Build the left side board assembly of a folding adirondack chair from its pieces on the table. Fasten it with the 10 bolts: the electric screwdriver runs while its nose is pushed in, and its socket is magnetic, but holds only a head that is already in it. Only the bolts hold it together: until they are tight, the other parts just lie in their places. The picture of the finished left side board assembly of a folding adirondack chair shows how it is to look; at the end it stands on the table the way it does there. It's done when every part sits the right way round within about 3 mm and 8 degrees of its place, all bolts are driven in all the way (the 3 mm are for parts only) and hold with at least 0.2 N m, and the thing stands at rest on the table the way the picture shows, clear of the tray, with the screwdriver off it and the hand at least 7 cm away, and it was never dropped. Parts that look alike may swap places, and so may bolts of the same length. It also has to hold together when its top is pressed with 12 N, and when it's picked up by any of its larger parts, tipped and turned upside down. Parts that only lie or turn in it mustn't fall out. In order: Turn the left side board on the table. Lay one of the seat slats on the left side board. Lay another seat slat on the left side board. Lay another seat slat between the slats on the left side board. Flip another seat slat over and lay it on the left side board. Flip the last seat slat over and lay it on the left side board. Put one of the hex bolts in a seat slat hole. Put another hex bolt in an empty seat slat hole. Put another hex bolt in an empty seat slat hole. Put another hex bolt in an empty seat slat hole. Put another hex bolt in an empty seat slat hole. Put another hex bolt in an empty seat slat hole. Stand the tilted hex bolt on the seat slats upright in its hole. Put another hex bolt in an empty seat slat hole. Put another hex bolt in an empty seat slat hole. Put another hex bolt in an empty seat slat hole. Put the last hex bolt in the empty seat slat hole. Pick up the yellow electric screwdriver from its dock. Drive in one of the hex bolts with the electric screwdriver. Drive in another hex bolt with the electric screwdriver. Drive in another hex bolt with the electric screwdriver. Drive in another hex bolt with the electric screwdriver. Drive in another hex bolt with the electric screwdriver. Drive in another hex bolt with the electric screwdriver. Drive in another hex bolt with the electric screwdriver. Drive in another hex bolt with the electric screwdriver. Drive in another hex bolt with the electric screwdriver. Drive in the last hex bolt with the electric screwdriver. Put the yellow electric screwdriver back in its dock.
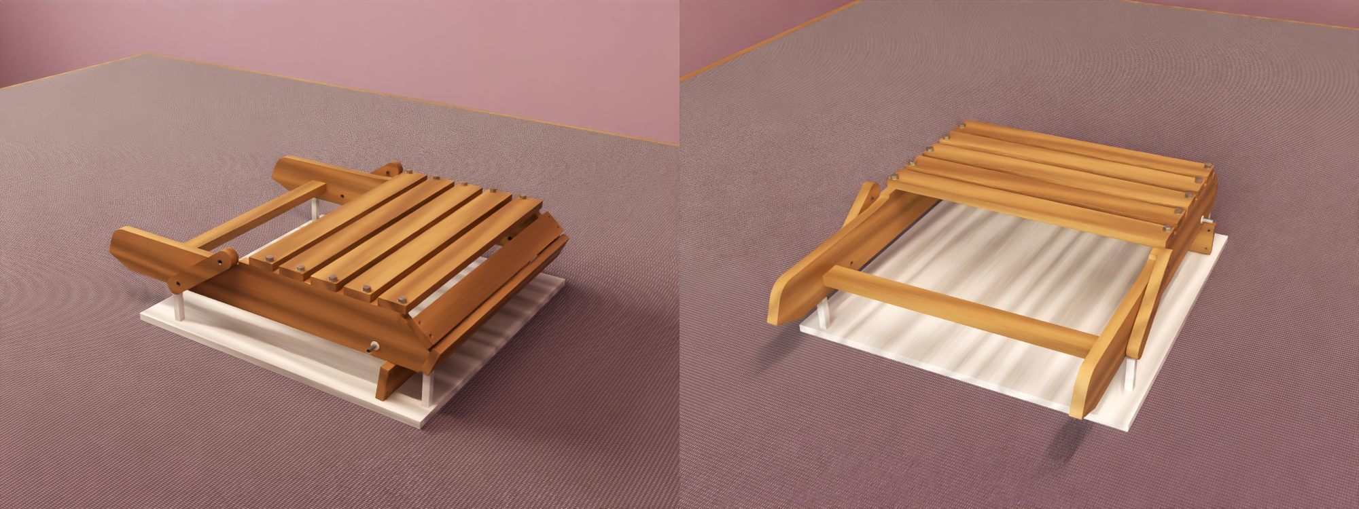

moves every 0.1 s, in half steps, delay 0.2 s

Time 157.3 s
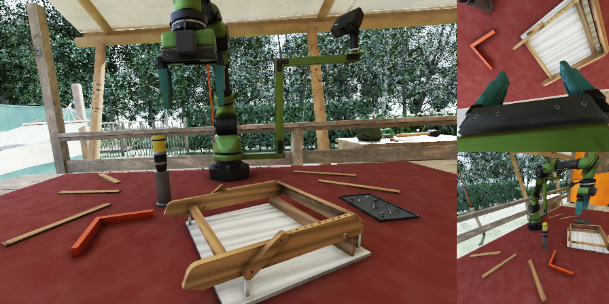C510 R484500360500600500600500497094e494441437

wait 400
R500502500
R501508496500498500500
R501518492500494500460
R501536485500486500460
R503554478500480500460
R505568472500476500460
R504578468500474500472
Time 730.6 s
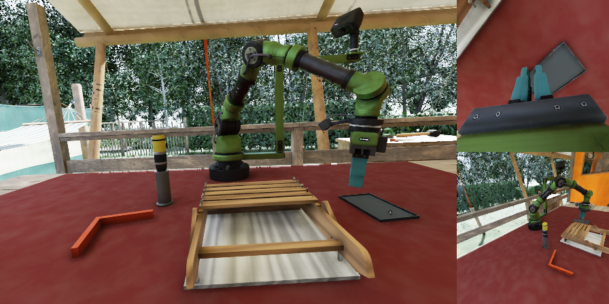C510 R577550379489599504541501591012e525461418

R533510496499426523500
R533510496495426522500
R534512498493426521500
R534512498489426520500
R533510496488428519500
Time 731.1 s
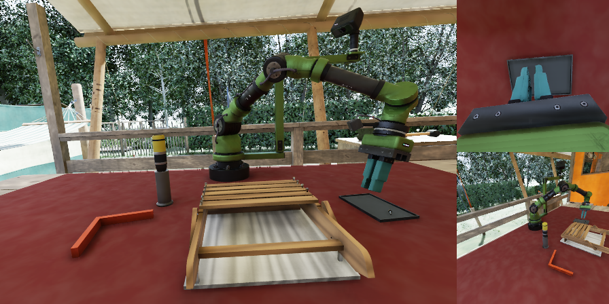C510 R586553378470595491473501596012e540471419

R531508495486434517500
R528508499486442512500
R521506499489456507500
R513504500494472504500
R506502500497486503500
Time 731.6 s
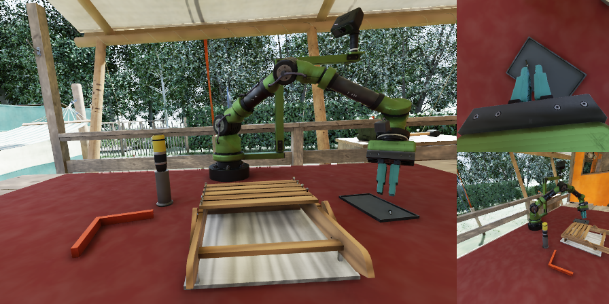C510 R594556378470587460420500560012e547471425

hold
R500500500
hold
hold
hold
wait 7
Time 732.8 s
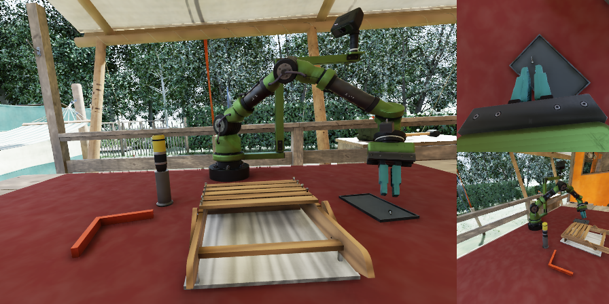C510 R596557377474585454413500549012e547470426

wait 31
R499502497498500499500
R496504492496500501500
R492508485492500504500e502510494
R488512477489500507500
R486514472487500506500
R487516475487500506500
R489518482492500506500
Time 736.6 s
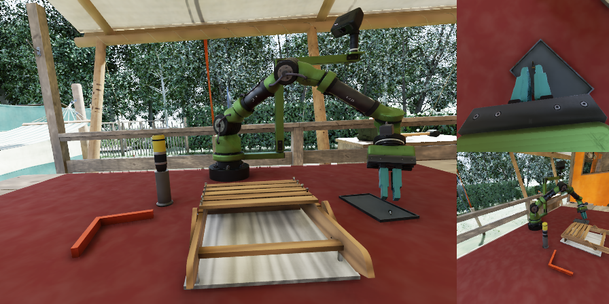C510 R595558375472582450413500549012e548472426

R495514490495500503500
R497510495
R499508497
R499506497
hold
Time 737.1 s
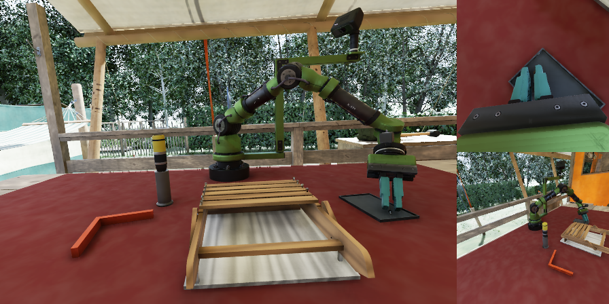C510 R592562370468576444413500549012e550475425

R500500500
R499500502500500500488
hold
hold
hold
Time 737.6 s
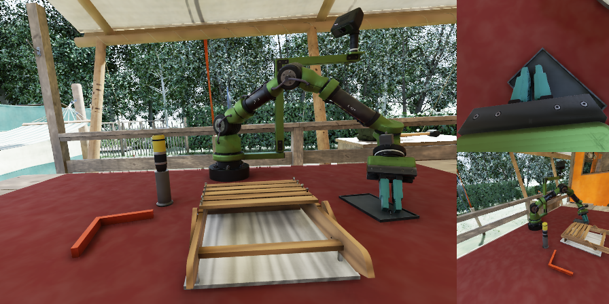C510 R592563370468576444413500549012e550475425

hold
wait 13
R500498500
R500494500
R498488499503504499500
R493482496505516497500
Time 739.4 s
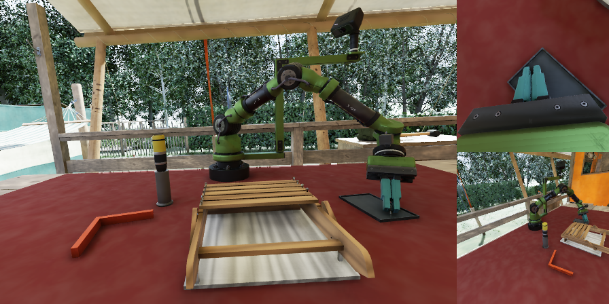C510 R592563370468576444413500549006e550475425

R487478494508530494500
R480480491512546489500
R474482489513560485500
R470484490514568482500
R468486490515570480500
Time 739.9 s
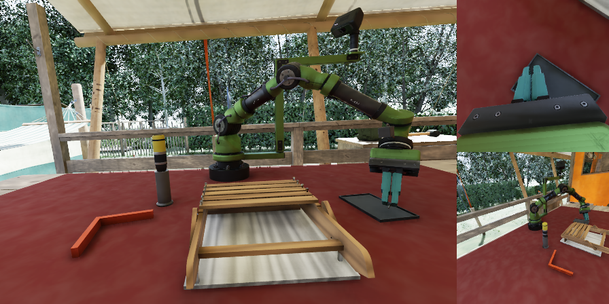C510 R589558369461581456426501567006e549476423

R466486489511572478500
R467488491507572477500
R467488491504572476500
R468486490500572475500e442476471
R468486490498572474500
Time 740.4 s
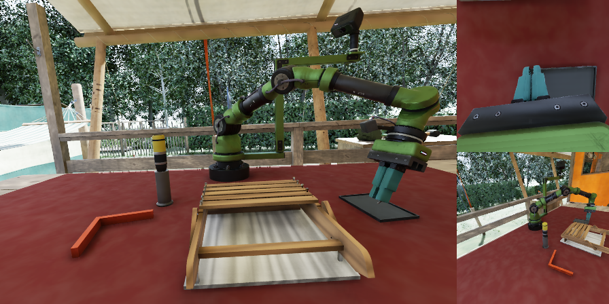C510 R581554366462592493483501599006e543479416

R467486491495572475500
R467486491490572478500
R467486491486572479500
R467488491483572480500
R467488491483572482500
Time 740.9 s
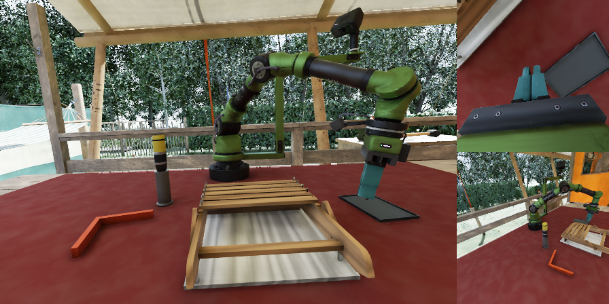C510 R573551364483598507544501590006e526470411

R469488492482572486500
R469486492478572489500
R469486492475572492500
R469486492477572494500
R471488491475572498500
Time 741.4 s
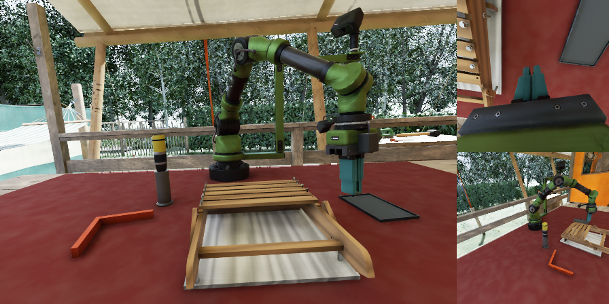C510 R563547362502600492593501536006e516456419

R471488491474574502500
R473488493475574505500
R471488493476572509500
R471488491477572512500
R472488489479574514500e545522498
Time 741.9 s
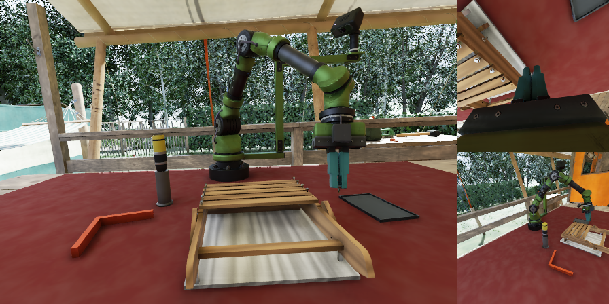C510 R555544359489595470595501468006e521449430

R472490489482574517500
R473492487483572520500
R474496489487568521500
R474500489491564520500
R480508491494552517500
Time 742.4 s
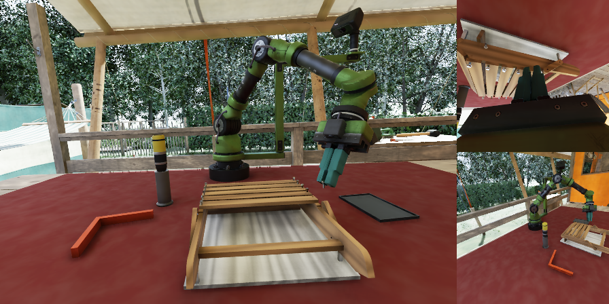C510 R547541356455585472553501415006e534456429

R485514495496536513500
R490514497498520508500
R497512497499508504500
hold
R500504500500500500500
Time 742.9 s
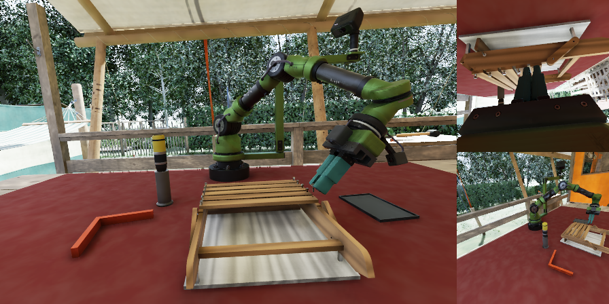C510 R542543355435576492513500401006e542470422

hold
hold
hold
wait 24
R497504501
R497506501
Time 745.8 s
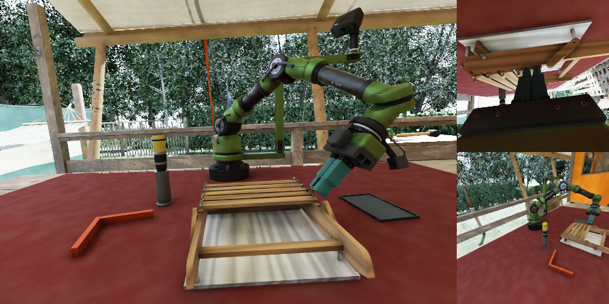C510 R542544354435575492512500401006e543471421

R500506500
R502508501
R500508500
R500506500
hold
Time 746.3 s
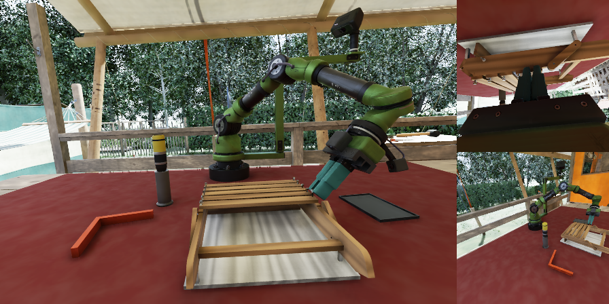C510 R542545354435575492512500401006e543472421

hold
hold
hold
hold
hold
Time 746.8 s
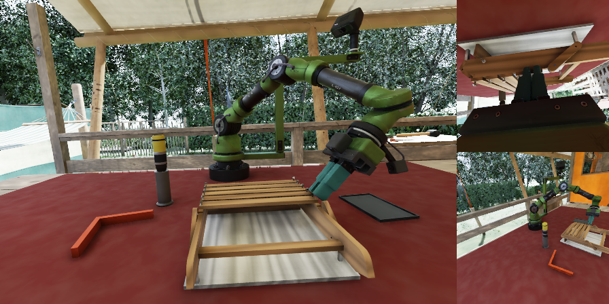C510 R542546354435575492512500401006e543472421

hold
hold
hold
hold
hold
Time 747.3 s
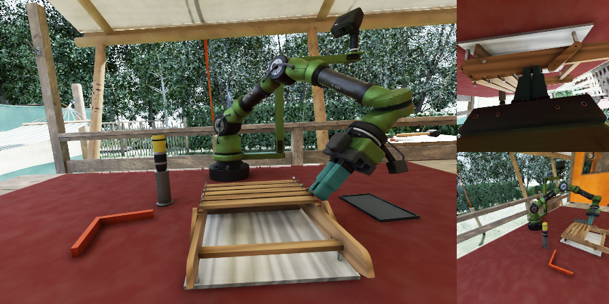C510 R542546354435575492512500401006e543472421

hold
hold
hold
hold
hold
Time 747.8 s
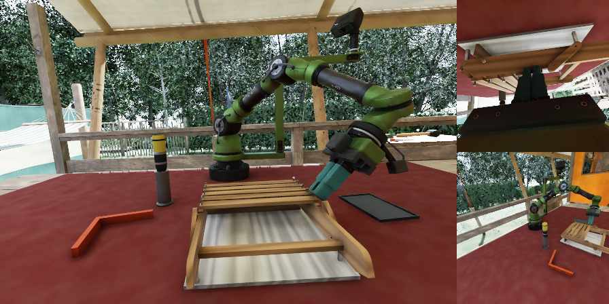C510 R542546354435575492512500401006e543472421

hold
hold
hold
hold
hold
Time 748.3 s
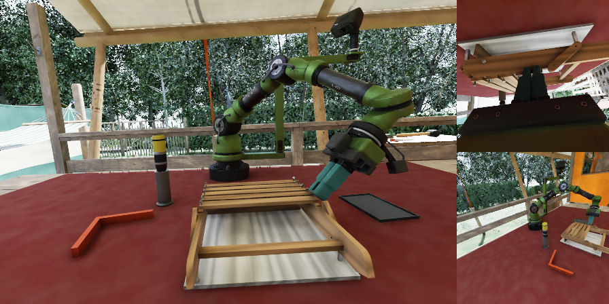C510 R542546354435575492512500401006e543472421

hold
hold
hold
hold
hold
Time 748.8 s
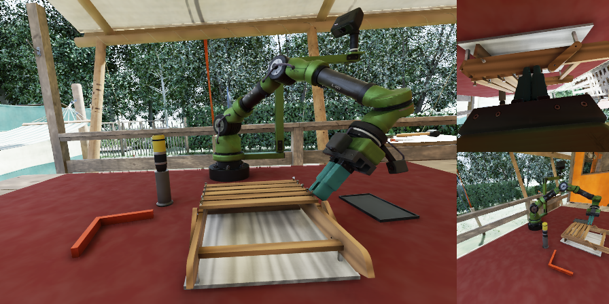C510 R542546354435575492512500401006e543472421

hold
hold
hold
hold
hold
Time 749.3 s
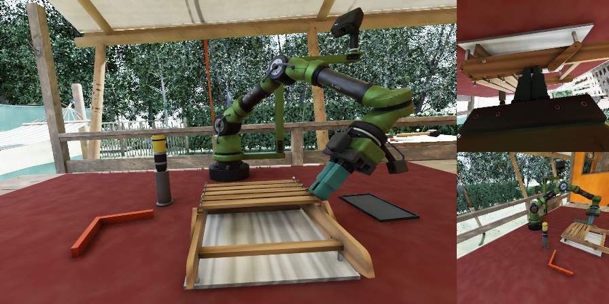C510 R542546354435575492512500401006e543472421

hold
hold
hold
hold
hold
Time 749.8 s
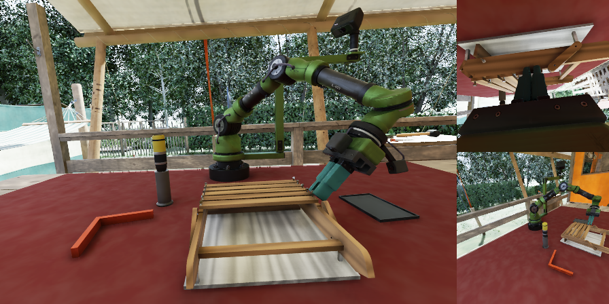C510 R542546354435575492512500401006e543472421

hold
hold
hold
hold
hold
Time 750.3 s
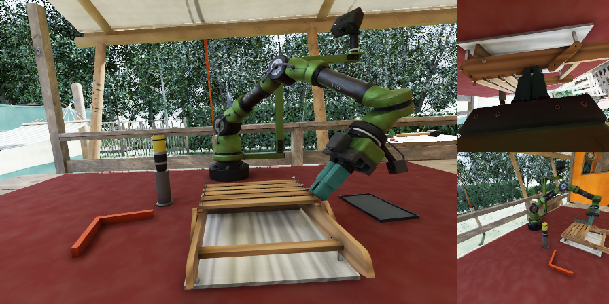C510 R542546354435575492512500401006e543472421

hold
hold
hold
hold
hold
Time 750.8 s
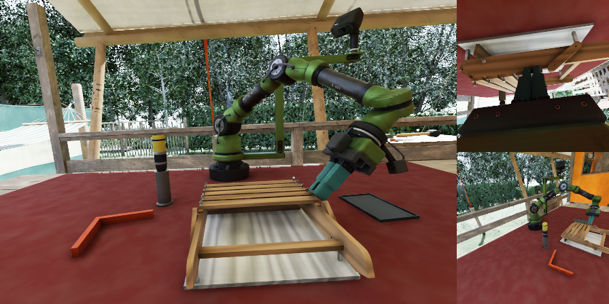C510 R542546354435575492512500401006e543472421

hold
hold
hold
hold
hold
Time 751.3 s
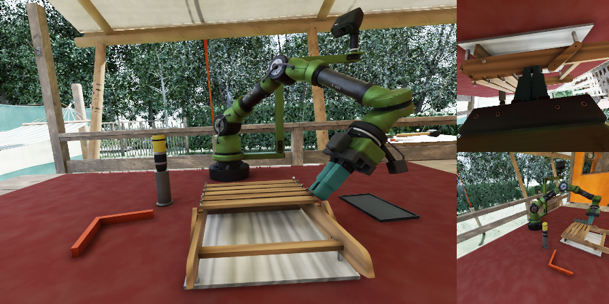C510 R542546354435575492512500401006e543472421

hold
hold
hold
hold
hold
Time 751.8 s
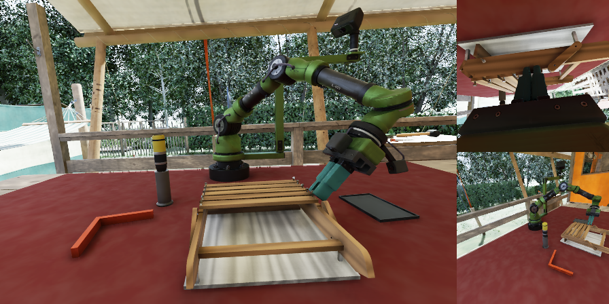C510 R542546354435575492512500401006e543472421

hold
hold
hold
hold
hold
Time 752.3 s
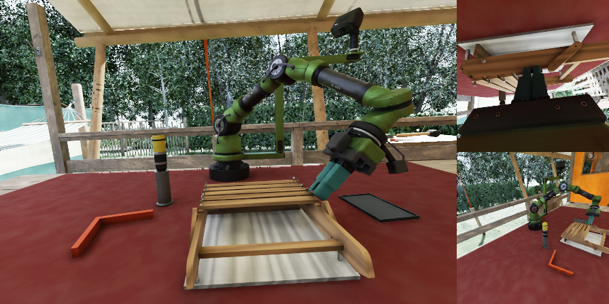C510 R542546354435575492512500401006e543472421

hold
hold
hold
hold
hold
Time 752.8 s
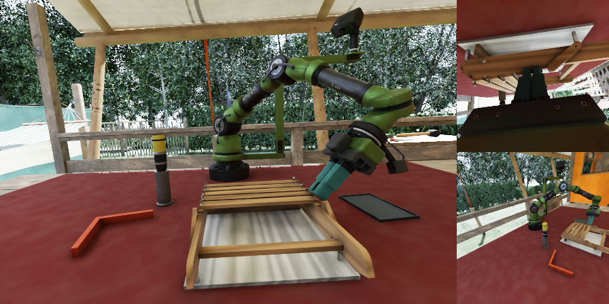C510 R542546354435575492512500401006e543472421

hold
hold
hold
hold
hold
hold
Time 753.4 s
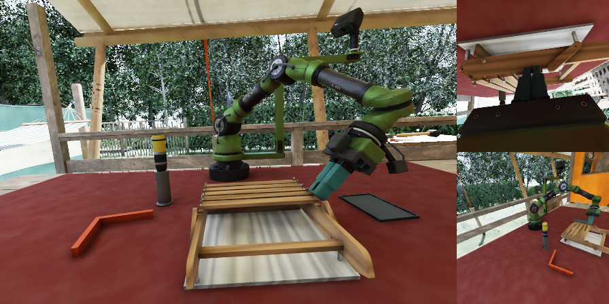C510 R542546354435575492512500401006e543472421

R500502500
R500504500500500500515
R500502500500500500506
hold
hold
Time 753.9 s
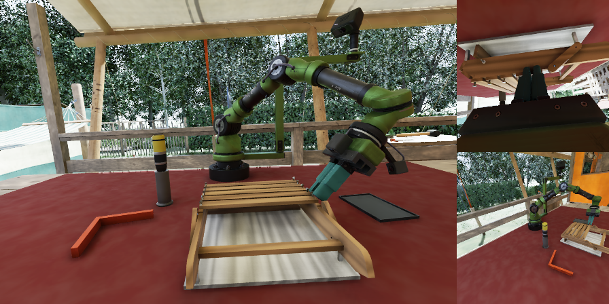C510 R542546354435575492512500401006e543472421

hold
hold
R500496500
R500490500
R496478501501502498500
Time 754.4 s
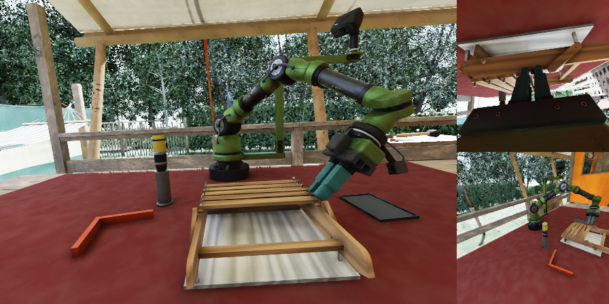C510 R542546354435575492512500401012e543472421

R490464505501506498500
R475458513499514496540
R457458524499524491540
R437460532501534485540
R424464539499542483540
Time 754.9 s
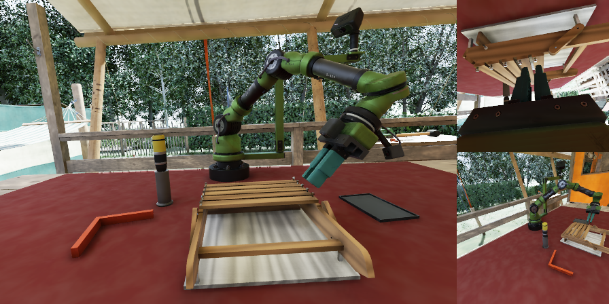C510 R538538356437577497505499400012e541468422

R417466542497546482540
R414466544497548482533
R413466541495548482500
R412466543493548483500
R414466544490548484500
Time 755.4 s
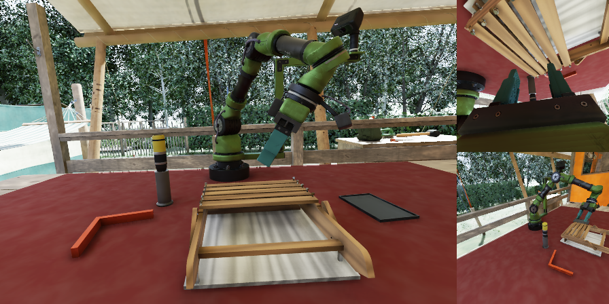C510 R519529366451586515469499405052e526453427

R414466544490548484500
R415464542490548486500
R415464542487548487500
R415466542485548487500
R414468544485546489500
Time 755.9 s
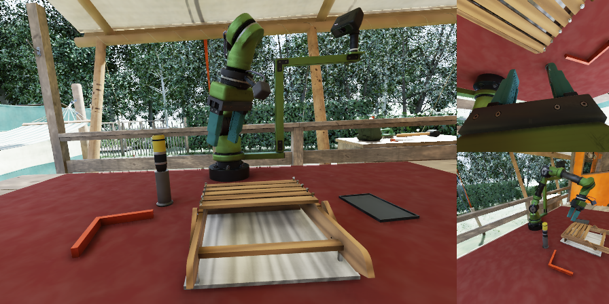C510 R493519379477594524427499432056e510442438

R414468544484546491500
R415472542483548493500
R415480542483548494500
R414486544482546496500
R419492541484544497500
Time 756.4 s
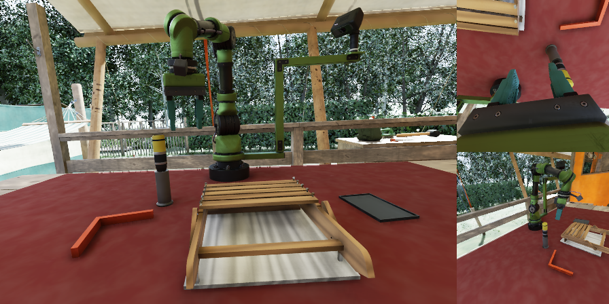C510 R470511391496599514404500471056e498436453

R429496536485538499500
R447498527489530501500
R465500518494520500500
R480500508496510501500
hold
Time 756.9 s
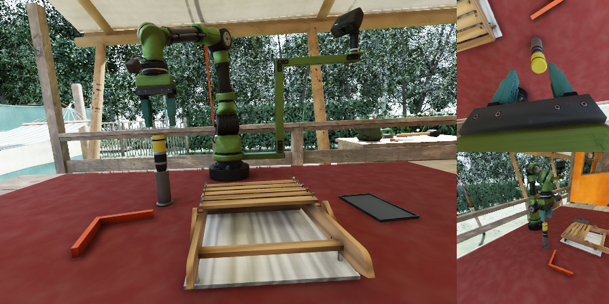C510 R452509401501600501400500507056e494435463

hold
R500500500
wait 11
R500502500
R500508500
R499518502
R499532502
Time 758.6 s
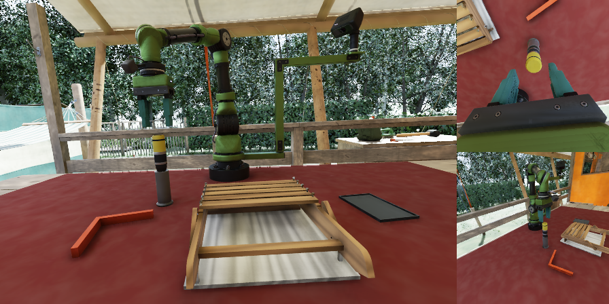C510 R450509402500600500400500509056e493434464

R498544499
R498556499
R500562500
R500560500
R500554500
